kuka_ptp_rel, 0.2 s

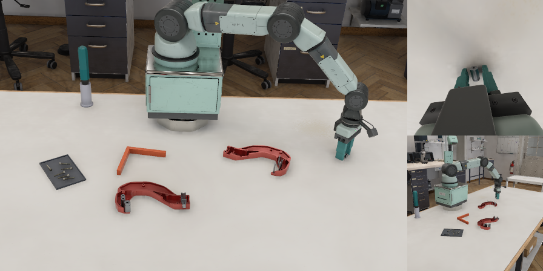R joints -66 74 5 61 -7 44 -155, 222 543 13, 0 0 -100, -74 68 0, 34. Camera 1730 -38 1091, -83 6 -56, 4 100 5

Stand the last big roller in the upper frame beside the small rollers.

PTP_REL {A1 -0.01, A2 0.04, A3 -0.02, A4 -0.07, A5 0.01, A6 0.05, A7 0.00}
GRIP(28.5)
